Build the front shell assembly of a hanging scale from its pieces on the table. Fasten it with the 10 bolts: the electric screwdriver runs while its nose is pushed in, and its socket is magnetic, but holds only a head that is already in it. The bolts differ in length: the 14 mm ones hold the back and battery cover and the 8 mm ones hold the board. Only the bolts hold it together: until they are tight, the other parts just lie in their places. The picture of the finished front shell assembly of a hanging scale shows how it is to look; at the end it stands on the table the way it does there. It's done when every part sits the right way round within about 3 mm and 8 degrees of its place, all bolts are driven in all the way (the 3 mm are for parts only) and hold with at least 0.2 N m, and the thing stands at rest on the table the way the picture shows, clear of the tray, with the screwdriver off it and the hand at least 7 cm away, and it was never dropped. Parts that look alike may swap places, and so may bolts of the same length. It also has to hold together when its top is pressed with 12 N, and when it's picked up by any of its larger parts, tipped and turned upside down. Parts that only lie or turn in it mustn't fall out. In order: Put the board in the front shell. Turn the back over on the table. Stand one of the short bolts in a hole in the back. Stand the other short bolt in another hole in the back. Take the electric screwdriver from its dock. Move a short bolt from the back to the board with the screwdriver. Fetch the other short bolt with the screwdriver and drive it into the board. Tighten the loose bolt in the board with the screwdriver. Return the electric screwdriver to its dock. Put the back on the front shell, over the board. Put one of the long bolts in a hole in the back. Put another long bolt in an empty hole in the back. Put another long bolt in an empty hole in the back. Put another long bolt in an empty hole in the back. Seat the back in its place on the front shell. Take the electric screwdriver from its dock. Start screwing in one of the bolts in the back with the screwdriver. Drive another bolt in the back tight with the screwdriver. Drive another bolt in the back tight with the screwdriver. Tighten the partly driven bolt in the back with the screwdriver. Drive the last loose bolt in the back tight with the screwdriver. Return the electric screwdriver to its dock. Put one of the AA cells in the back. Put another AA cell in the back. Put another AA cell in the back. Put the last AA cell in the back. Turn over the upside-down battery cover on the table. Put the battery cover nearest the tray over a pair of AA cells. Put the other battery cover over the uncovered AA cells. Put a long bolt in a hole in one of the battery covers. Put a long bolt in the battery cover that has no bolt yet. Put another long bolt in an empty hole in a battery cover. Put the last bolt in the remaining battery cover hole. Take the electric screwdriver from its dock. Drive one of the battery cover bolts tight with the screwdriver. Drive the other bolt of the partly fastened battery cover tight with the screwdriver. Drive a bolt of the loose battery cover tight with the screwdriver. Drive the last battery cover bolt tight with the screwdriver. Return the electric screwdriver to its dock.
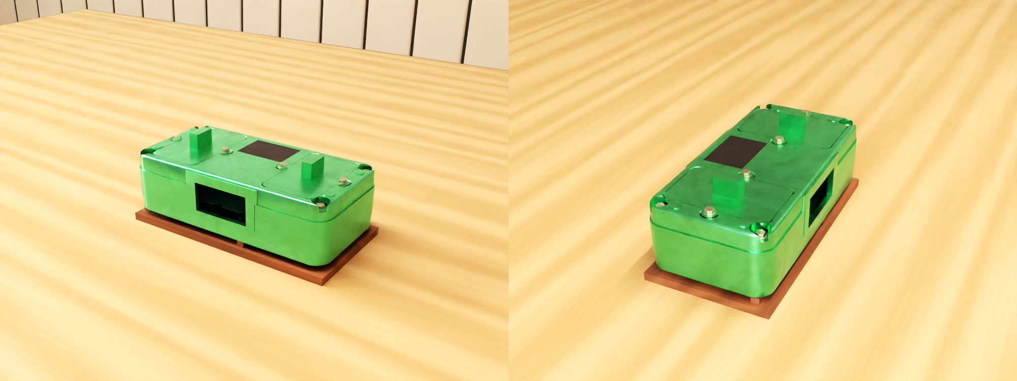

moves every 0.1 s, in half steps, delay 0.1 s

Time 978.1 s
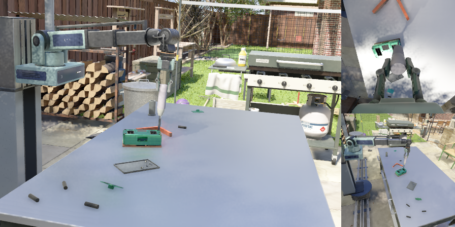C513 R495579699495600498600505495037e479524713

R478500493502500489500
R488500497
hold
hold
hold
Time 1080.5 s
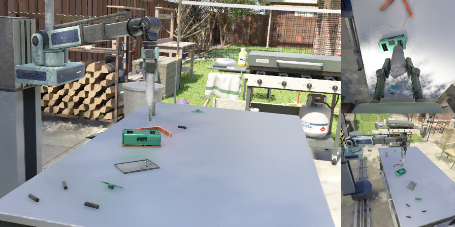C513 R483568696504600498600496495037e462515711

R536532497
R517532500
R507526500
R502518501
R500512500
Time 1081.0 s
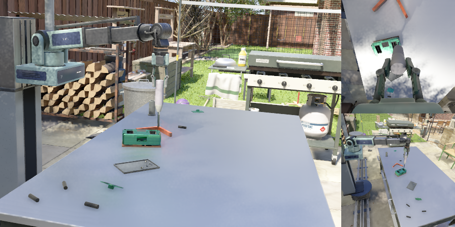C513 R492574695501600499600499495037e471520709

R499506502
hold
hold
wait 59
R501498503
R499500509
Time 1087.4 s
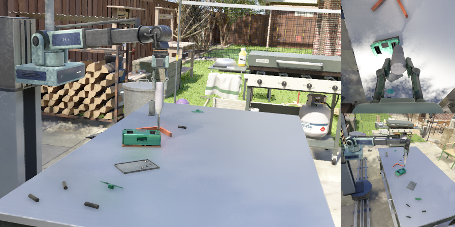C513 R492576695501600499600498495037e471522710

R498500513
R497502515
R498500511
R499500509502500501500
hold
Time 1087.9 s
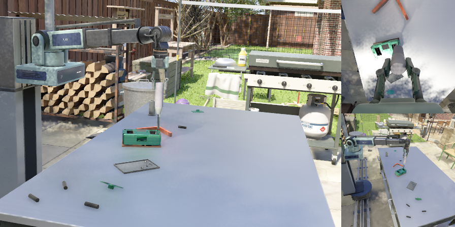C513 R491577698501600499600498495037e470522712

hold
hold
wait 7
R500502500
R498504499
R498506499
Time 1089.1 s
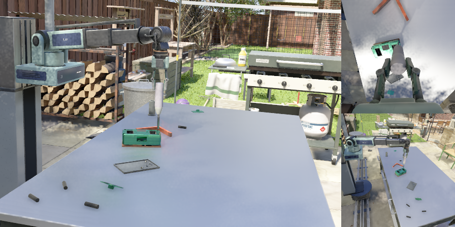C513 R491577698501600500600499495037e471523712

R498506499
R500506500
R500506500
R500508500
hold
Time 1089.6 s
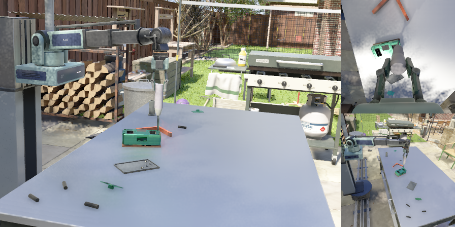C513 R491578698501600500600499495037e471524712

hold
hold
hold
hold
hold
